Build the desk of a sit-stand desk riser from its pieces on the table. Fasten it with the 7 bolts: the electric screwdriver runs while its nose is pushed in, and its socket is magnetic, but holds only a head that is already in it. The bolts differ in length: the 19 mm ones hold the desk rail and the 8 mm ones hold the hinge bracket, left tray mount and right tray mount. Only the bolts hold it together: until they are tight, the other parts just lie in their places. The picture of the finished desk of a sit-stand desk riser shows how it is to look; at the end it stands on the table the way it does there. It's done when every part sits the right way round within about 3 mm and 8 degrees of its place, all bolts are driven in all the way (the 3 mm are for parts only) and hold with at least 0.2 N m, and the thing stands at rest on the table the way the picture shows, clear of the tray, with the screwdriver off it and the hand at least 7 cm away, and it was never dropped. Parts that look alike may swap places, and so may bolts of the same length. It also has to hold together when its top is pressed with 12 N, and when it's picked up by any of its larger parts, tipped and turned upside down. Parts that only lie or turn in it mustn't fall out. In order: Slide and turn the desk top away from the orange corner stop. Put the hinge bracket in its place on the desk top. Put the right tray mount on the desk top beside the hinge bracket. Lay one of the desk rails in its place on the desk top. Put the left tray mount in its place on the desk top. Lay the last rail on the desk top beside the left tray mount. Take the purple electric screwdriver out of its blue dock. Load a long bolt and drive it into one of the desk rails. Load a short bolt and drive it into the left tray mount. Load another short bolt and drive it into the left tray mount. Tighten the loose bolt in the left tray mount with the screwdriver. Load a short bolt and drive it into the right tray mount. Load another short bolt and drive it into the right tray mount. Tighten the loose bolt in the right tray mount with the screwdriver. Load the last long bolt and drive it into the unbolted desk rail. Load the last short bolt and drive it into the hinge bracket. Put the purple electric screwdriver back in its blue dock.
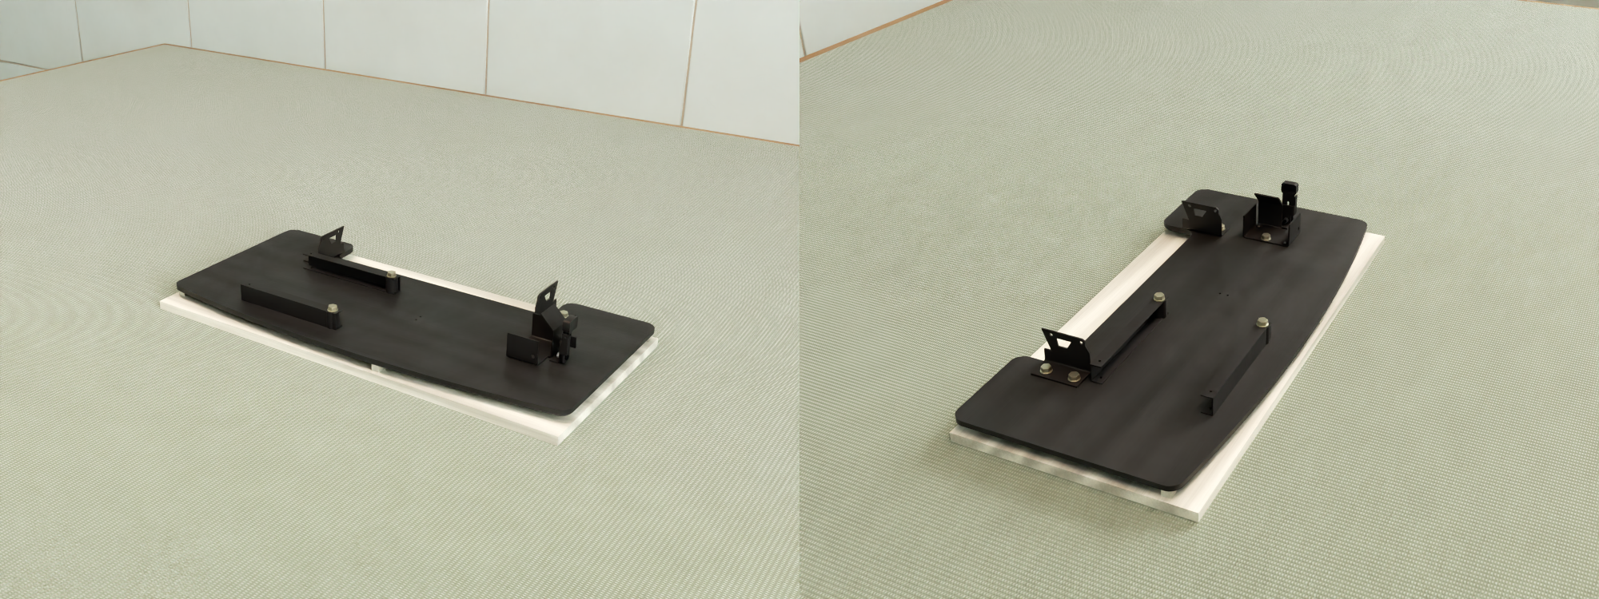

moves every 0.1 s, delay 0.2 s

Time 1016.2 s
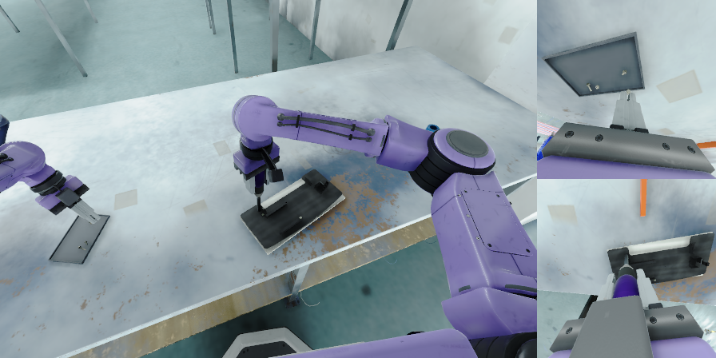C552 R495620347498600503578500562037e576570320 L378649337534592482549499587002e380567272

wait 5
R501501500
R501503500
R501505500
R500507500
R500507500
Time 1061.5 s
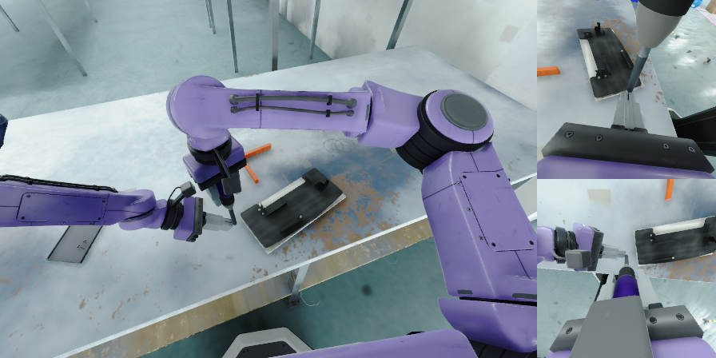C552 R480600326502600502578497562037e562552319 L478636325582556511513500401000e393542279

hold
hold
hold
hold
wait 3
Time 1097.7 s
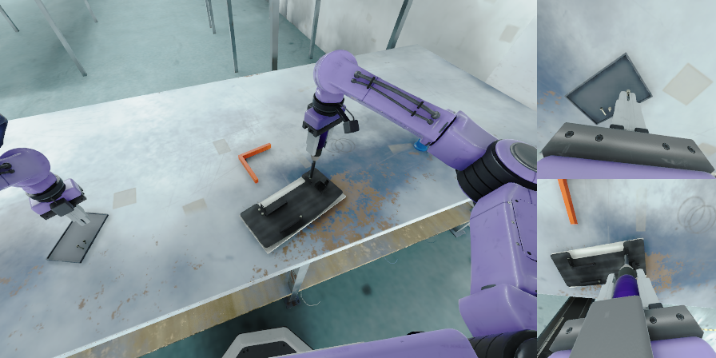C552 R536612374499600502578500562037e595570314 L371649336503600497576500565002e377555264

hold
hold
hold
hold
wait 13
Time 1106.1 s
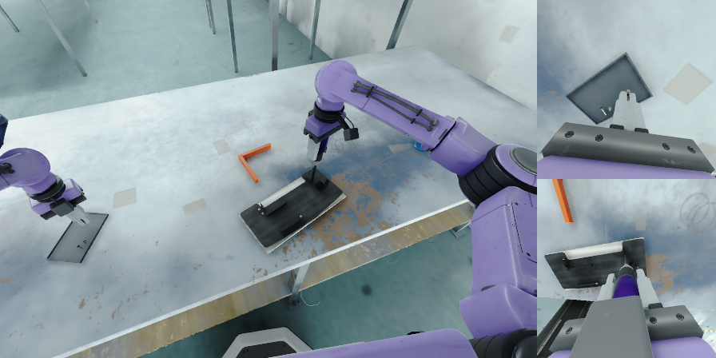C552 R537617373499600502578499562037e596572313 L371648336503600497576500565002e377555264

hold
hold
hold
hold
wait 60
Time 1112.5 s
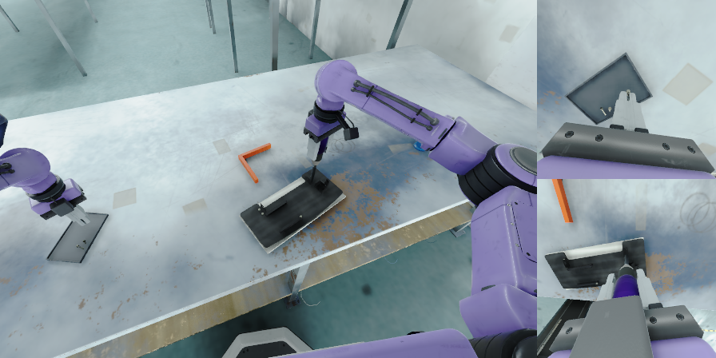C552 R537617373499600502578500562037e596572313 L371649336503600497576500565002e377555264

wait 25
R501500500
hold
hold
R501500500
R502500500
hold
hold
hold
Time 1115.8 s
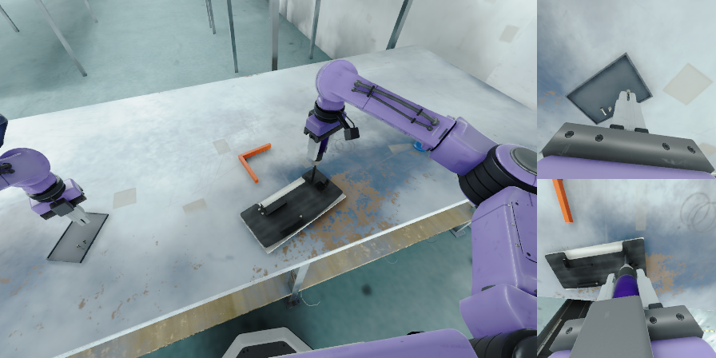C552 R537617373499600502578500562037e596572313 L371649336503600497576500565002e377555264

R499498499
hold
hold
hold
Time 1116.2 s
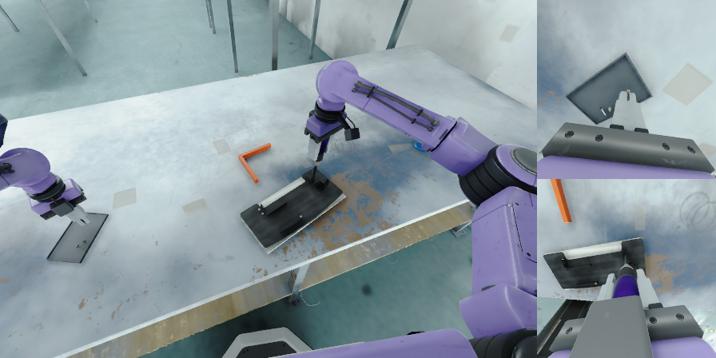C552 R537617373499600502578500562037e597572313 L371649336503600497576500565002e377555264

hold
hold
hold
hold
hold
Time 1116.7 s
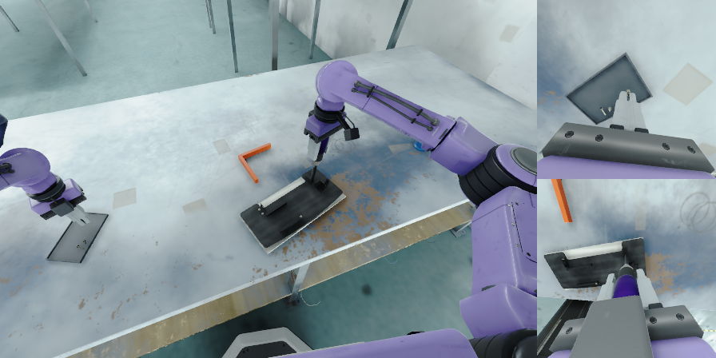C552 R537617373499600502578500562037e596572313 L371648336503600497576500565002e377555264

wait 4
R500500500
R500501500
R500504500
R500505499
R500504499
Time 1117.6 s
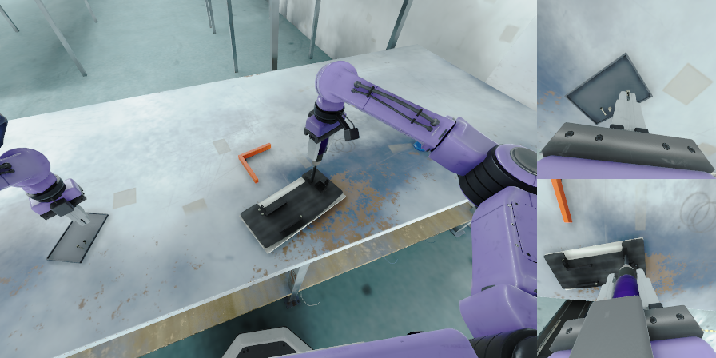C552 R537618373499600502578500562037e596572313 L371649336503600497576500565002e377555264

R500499500
R500499500
hold
hold
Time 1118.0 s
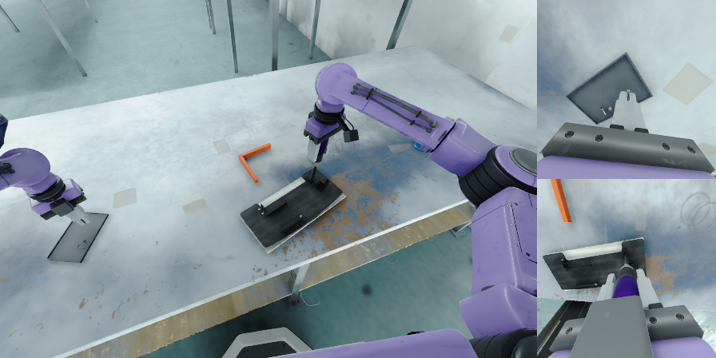C552 R537618374499600502578499562037e597572313 L371648336503600497576500565002e377555264

hold
hold
hold
hold
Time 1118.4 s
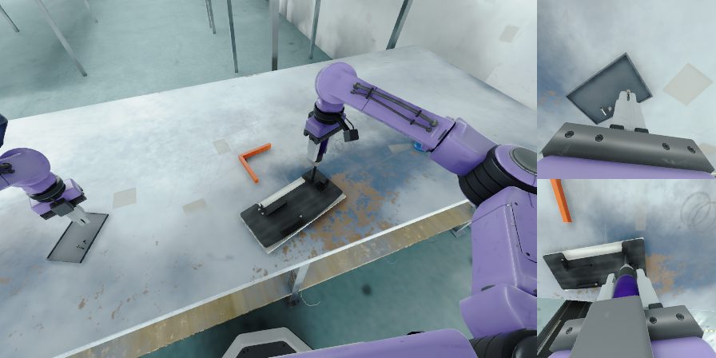C552 R537618373499600502578500562037e596572313 L371649336503600497576500565002e377555264

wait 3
R500500499
R500501499
R500503499
R500505499
R500506499
R500506500
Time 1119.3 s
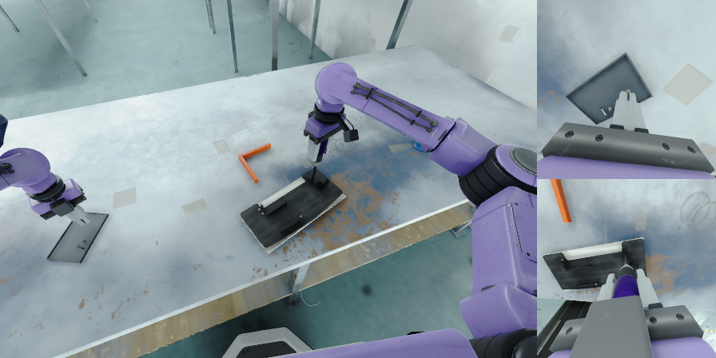C552 R537618373499600502578499562037e597572313 L371648336503600497576500565002e377555264

hold
hold
hold
hold
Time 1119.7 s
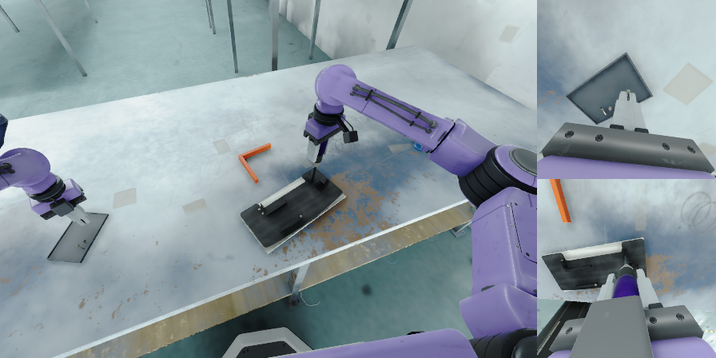C552 R537619374499600502578499562037e597572313 L371648336503600497576500565002e377555264

R500504500
hold
hold
R500505500
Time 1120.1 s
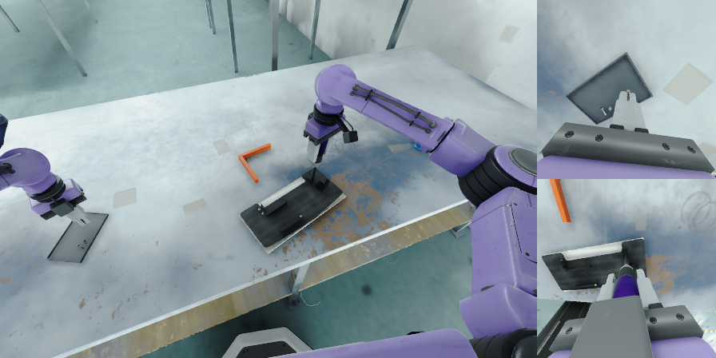C552 R537619374499600502578499562037e597572313 L371649336503600497576500565002e377555264

hold
hold
R500503500
R500500500
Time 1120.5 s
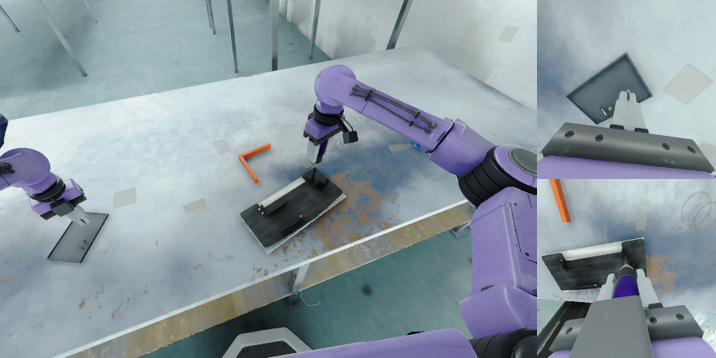C552 R537619374499600502578499562037e597572313 L371648336503600497576500565002e377555264

R500498500
hold
hold
R500500499
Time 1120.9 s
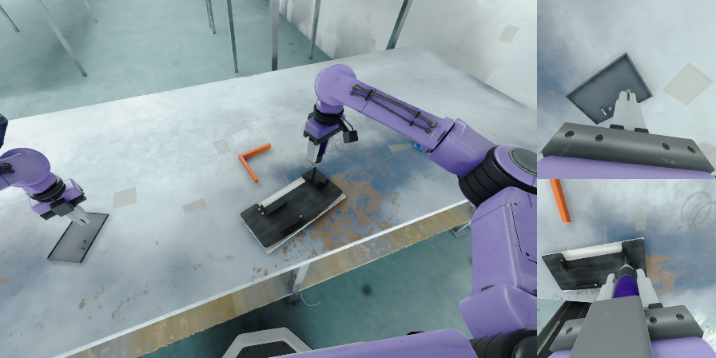C552 R537619373499600502578499562037e597572313 L371648336503600497576500565002e377555264

hold
hold
hold
hold
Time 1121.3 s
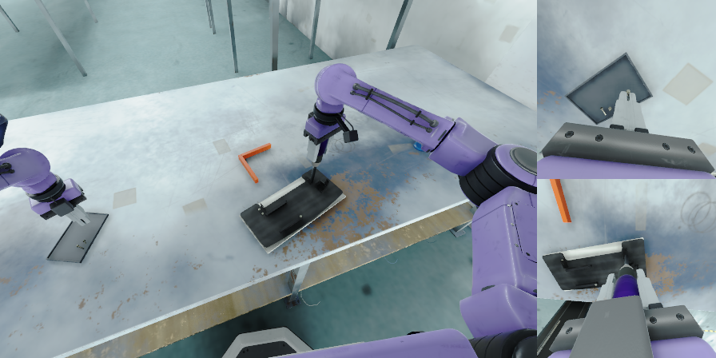C552 R537618373499600502578499562037e597572313 L371648336503600497576500565002e377555264

hold
hold
hold
hold
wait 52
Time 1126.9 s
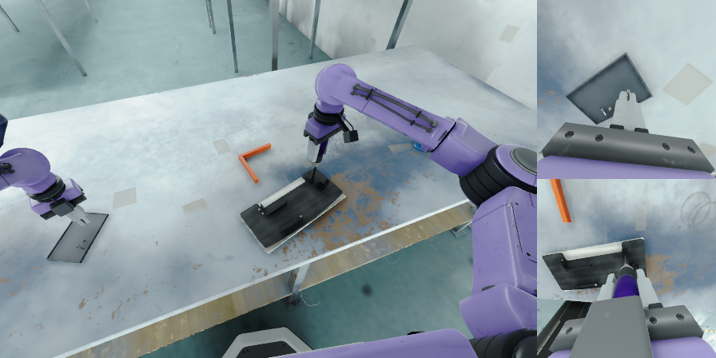C552 R537618373499600502578499562037e597572313 L371648336503600497576500565002e377555264

hold
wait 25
L500498500
L502490500500499500500
L505482499499496498500
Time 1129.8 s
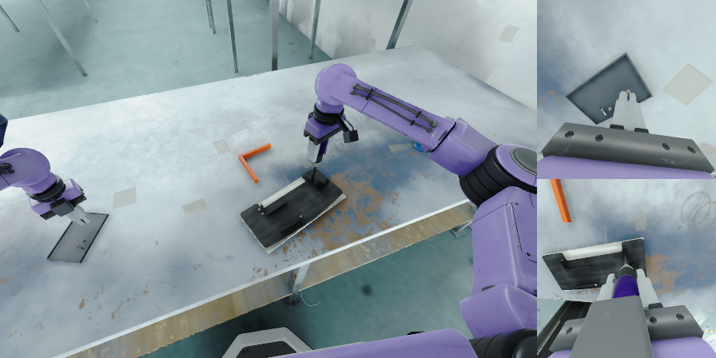C552 R537618373499600502578499562037e597572313 L371648336503600497576500565002e377555264

L513480498497487494500
L522484496495477489500
L530490497493468486500
L534495497492463483500
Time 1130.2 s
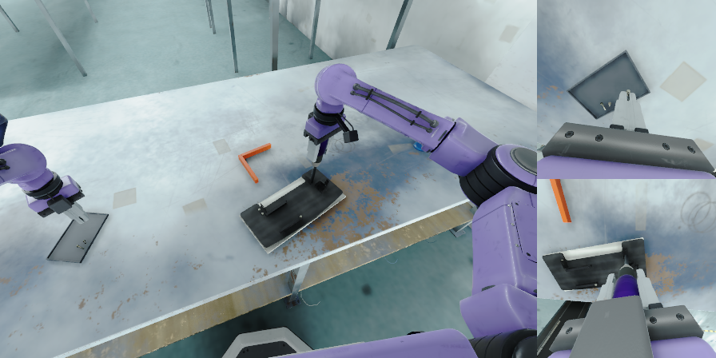C552 R537618373499600502578499562037e597572313 L373645336505600496573499568002e377553263

R502501496503500502500 L536497497492461482500
R504501491506500503500 L536498496492460481500
R505501487510500504500 L536498496492460481500
R506500485511500505500 L537498497491460482500
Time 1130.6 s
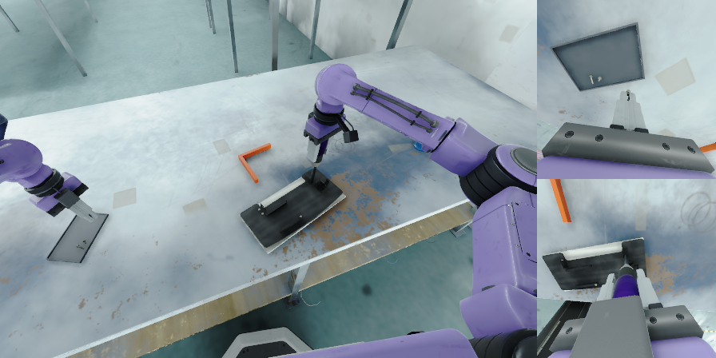C552 R537618373499600503578499562037e597572313 L382642335522597494543495590002e377552263

R506501485511500505500 L537498498491461482500
R506502486511500505500e526509479 L537499499491461482500e491506482
R506502486511500505500 L536498499491461482500
R505503486511500504500 L535499498490460482500
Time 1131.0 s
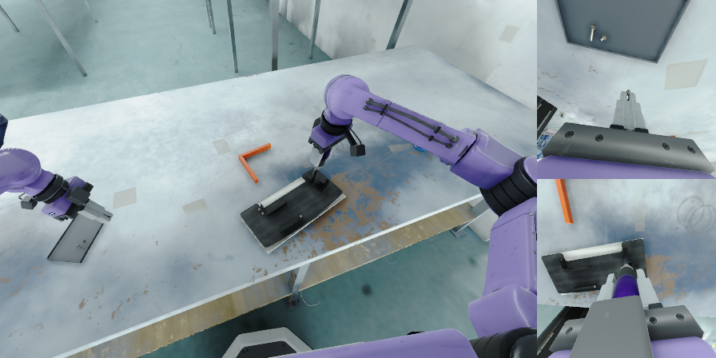C552 R539619370495599514578496562037e606573307 L392642334540592499506498600002e376553260

R505503486511500504500 L535498498489461482500
R506503486511500504500 L536498498487461482500
R506504485511500505500 L537498498484462483500
R507504485511500505500 L537499498482463483500
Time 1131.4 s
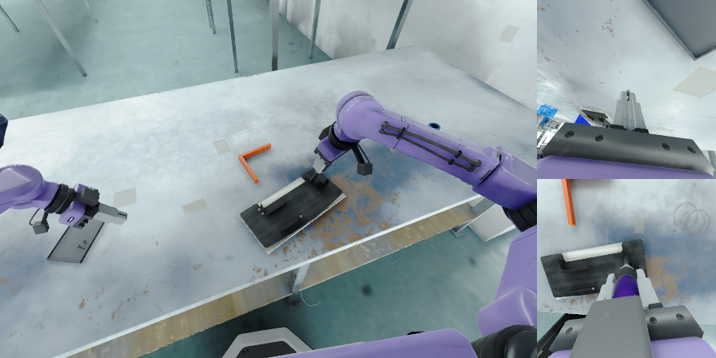C552 R540620365489596527579492561037e614576300 L403642334555583511465511593002e373555254

R506505485511500505500 L537499497480465483500
R505504486511500504500 L536500496478466483500
R503501490508500503500 L536499496475468483500
R502497494505500502500 L536499496473470483500
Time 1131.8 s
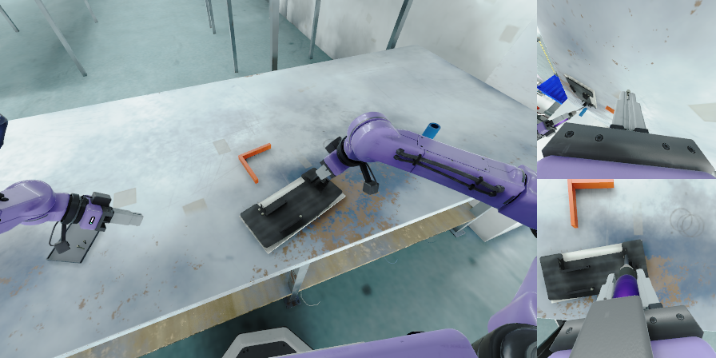C552 R543621360483589541579488560037e621577291 L415642333563574523433537564002e372554251

R500493497 L537499496471472482500
R499490498 L537499496470473482500
R498481498 L537499494468476481500
R494471498499500499500 L536498494467478481500
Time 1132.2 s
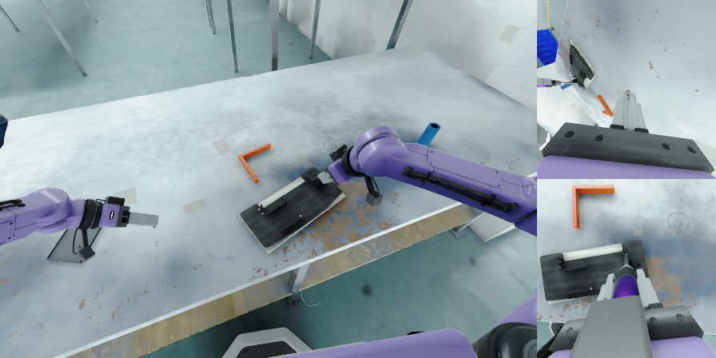C552 R543621358480586547580486559037e624576287 L427642331568569526427563525002e374551253

R482466493497500498500e488494519 L536498492466481480500
R467466486493500497500 L535498492465483480500
R454469479490500496500 L535497492464485479500
R446472475488499495500e458486548 L534495493464487478500
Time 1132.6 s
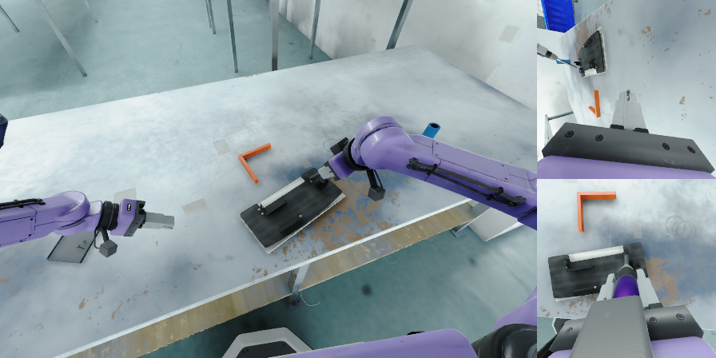C552 R542614357481586547580486559037e623575289 L438641330575562521440578482002e376550260

R441475473487499494500 L534495494464488477500
R440476472487499494500 L533495494464489477500
R440477471487500495500e442473540 L533495495464489477500
R440476470487500495500 L533495495464489477500
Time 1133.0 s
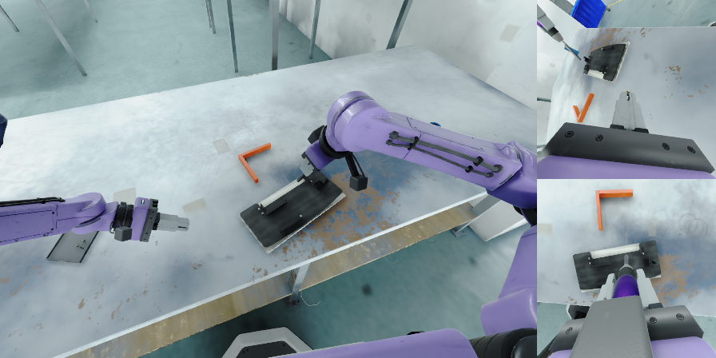C552 R527605350485592536579489560037e612571302 L449640327586550511464575444002e379552267

R441476470487500495500 L533495495464489477500
R441475470487500495500e436467523 L533494494463489476500
R441476470487500495500 L532495495464489476500
R442477470488500495500e435472512 L532495496464489477500
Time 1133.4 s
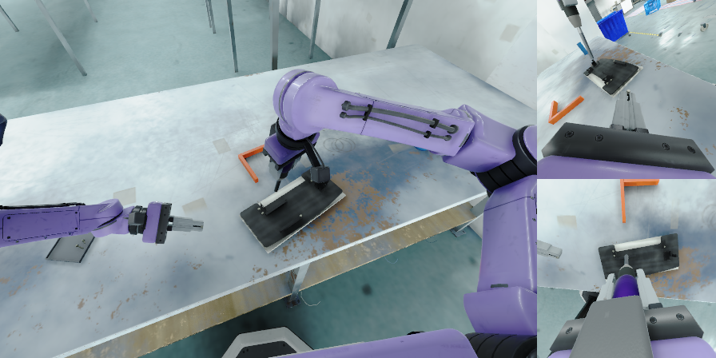C552 R508598341490597522579494561037e594561314 L460638325595531506488553416002e382558273

R444483472488500495500 L532495499468490480500
R449490476490500496500 L533493500473492483500
R463502483493500497500 L532493502482495488500
R479511491496500499500e478506502 L528494502
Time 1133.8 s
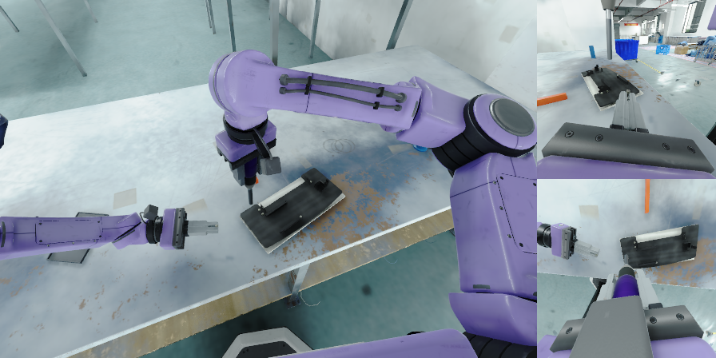C552 R490592333496600509578497562037e574552318 L470637324599509510508517402002e384567277

R492512496 L520496502
R499508499
hold
hold
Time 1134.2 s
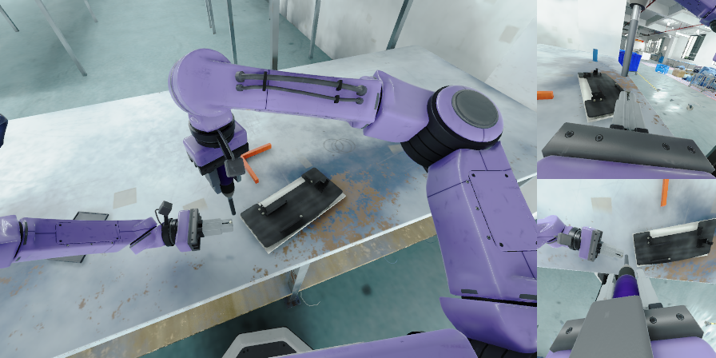C552 R480594329499600502578499562037e563551319 L480635325599500513513500401002e386570280

hold
hold
hold
hold
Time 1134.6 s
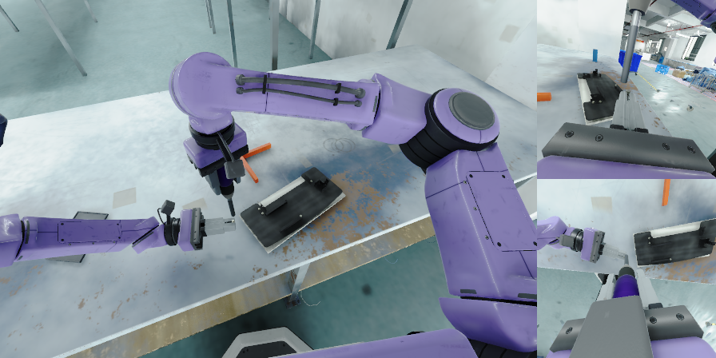C552 R480594329499600502578500562037e563552319 L480634325599500513513500401002e386570280

hold
hold
hold
hold
hold
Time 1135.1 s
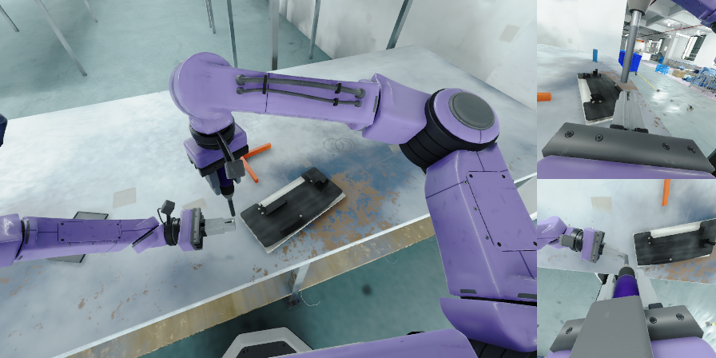C552 R480594329499600502578500562037e563552319 L480634325599500513513500401002e386570280

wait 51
R500499498
R499502494
R499504491
R499505492
R500505495
R500505497 L500499499
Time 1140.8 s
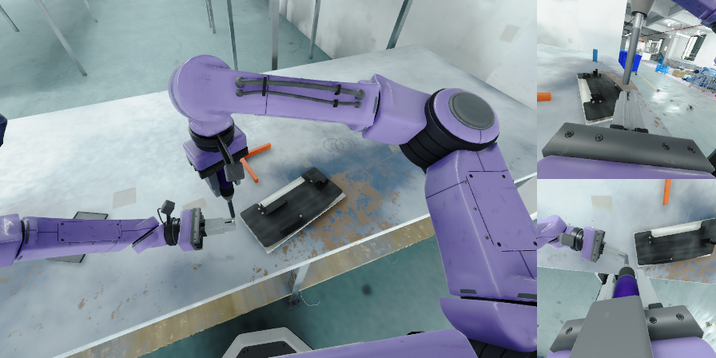C552 R480595327499600502578500562037e563552319 L480634325599500513513500401002e386570280

R500506499
R500507499
R500507499
R500508500
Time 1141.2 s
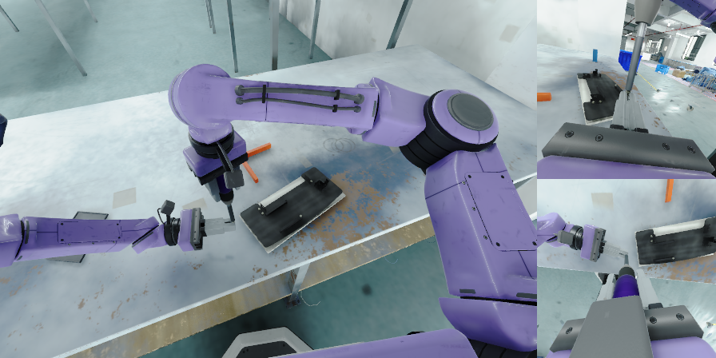C552 R480597326499600502578500562037e563552319 L480634325599501513513500401002e386570280

R501508500 L501498500500500500500
R501507500 L500498500500500504500
L499498500499500507500
L499498500499500510500
